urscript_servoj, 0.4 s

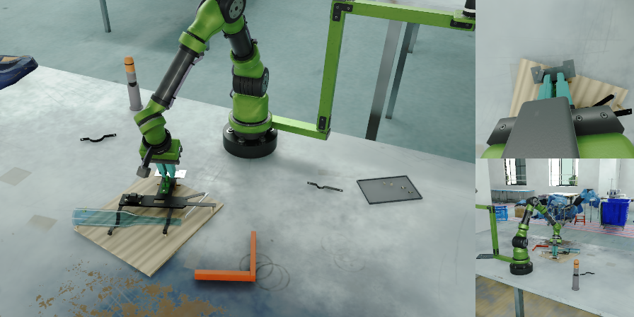R joints -4 27 -23 117 -18 65 128, 285 -118 55, -33 -8 -94, -28 96 2, 11. Camera 1054 430 787, -73 -33 -60, -41 91 0
servoj([-0.0667, 0.4660, -0.4000, 2.0355, -0.3172, 1.1320, 2.2309])
rq_move(225)

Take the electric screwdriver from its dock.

servoj([-0.0747, 0.4319, -0.4130, 2.0285, -0.3433, 1.1795, 2.2134])
rq_move(223)
